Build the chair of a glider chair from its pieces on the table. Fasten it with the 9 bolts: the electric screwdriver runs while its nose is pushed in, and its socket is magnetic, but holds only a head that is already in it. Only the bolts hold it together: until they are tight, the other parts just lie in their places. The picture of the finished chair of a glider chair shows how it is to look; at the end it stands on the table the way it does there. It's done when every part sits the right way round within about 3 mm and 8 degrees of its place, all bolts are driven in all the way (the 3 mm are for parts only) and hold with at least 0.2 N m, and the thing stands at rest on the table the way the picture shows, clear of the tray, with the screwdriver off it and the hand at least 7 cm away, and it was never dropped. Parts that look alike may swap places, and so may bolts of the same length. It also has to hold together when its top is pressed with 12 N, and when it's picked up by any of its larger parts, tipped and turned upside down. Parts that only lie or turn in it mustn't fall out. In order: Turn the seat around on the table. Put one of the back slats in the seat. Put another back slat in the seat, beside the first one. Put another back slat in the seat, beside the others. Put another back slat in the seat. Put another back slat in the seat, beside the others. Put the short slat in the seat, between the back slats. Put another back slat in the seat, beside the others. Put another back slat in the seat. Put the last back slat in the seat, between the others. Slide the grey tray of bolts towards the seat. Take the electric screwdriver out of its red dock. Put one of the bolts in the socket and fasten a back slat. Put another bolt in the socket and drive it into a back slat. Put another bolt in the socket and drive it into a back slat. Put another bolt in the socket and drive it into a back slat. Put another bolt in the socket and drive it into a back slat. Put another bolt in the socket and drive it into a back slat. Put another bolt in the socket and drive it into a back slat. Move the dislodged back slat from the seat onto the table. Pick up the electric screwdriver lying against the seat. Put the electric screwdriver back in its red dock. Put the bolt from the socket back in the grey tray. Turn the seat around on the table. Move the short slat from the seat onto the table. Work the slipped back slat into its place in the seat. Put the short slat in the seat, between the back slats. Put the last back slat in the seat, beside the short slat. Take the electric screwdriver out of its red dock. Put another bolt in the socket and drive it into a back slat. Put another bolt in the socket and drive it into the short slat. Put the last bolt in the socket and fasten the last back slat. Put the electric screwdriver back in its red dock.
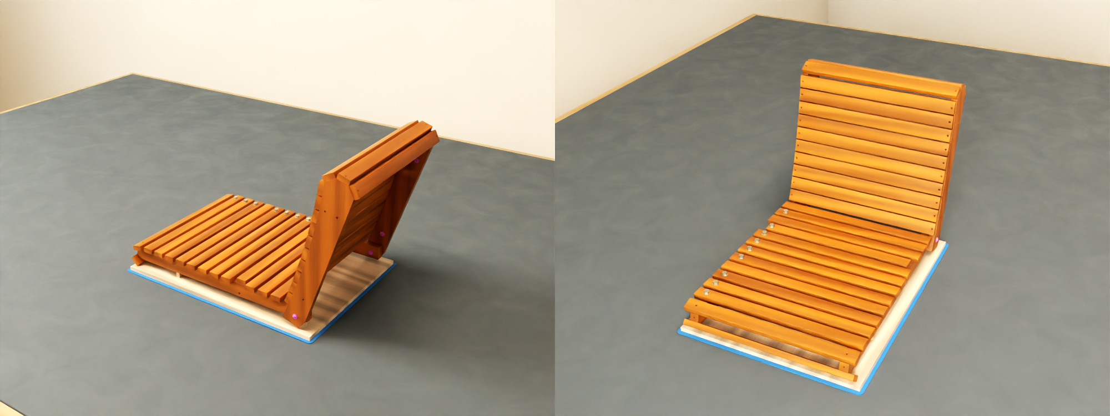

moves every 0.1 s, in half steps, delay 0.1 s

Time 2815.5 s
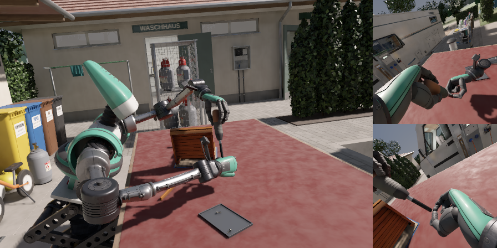C513 R531599493494531595600501506000t517539606i519552608m507543565r490540558l478541553e438582401 L529560506501592460427528563025t515474624i521435625m504434626r487441621l473439609e465560602

Rr500501499
Rm500501499
Rr500502499
Rt501505497
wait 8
Rt501509495i502491493m500500501
Rt502515491i503486489r499500501
Rt503517489i504484487r499500500
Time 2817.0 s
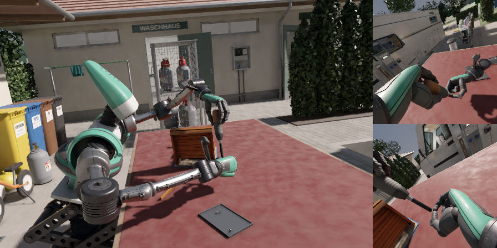C513 R531599493494531595600501506000t518539606i519551608m507545563r490543556l478542551e438582401 L529560506501592460427528563025t515474624i521435625m504434626r487441621l473439609e465560602

Rt503518489i504483487m500500499
Rr500501499
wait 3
R498500499
hold
R498502499
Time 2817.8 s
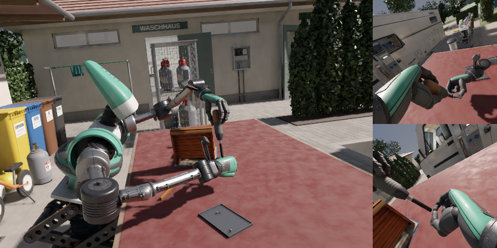C513 R531599493494531595600501506000t518540606i519552608m507544563r490543556l478542551e438582401 L529560506501592460427528563025t515474624i520435625m504434626r487441621l473439609e465560602

hold
Lt503468488
Ri504483486
hold
hold
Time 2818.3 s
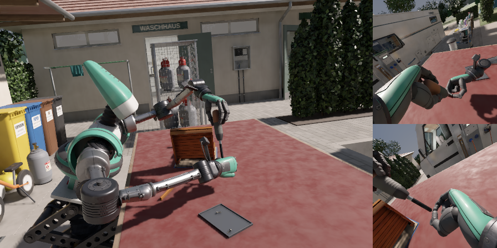C513 R531600493494531595600501506000t518540606i519552608m507544563r490543556l478542551e438582401 L529561506501592460427528563025t515474624i521435625m504434626r487441621l473439609e465560602

Lm501513494
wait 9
R500502500t502517489
hold
R498502499
R498500499
